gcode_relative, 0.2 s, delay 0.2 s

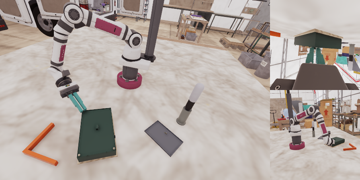R 367 -122 823, 47 81 -36, -87 50 0, 6. Camera 697 155 1258, -78 -12 -62, -23 97 10

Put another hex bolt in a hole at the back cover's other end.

G91 G1 X0.0 Y0.0 Z0.0 A0.0 B0.0 C0.0 S21.1
